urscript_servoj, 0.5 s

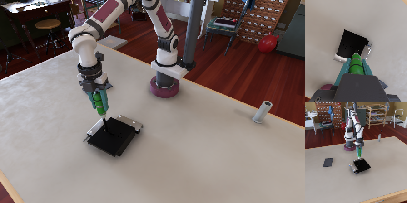R joints -1 30 83 -23 79 -46, 443 8 208, 0 0 -100, 43 -90 0, 31. Camera 693 424 652, -59 -43 -68, -60 80 1
servoj([-0.0185, 0.5232, 1.4568, -0.3932, 1.3802, -0.8113])
rq_move(157)

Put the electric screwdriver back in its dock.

servoj([-0.0470, 0.4981, 1.4090, -0.4285, 1.4728, -0.8541])
rq_move(255)
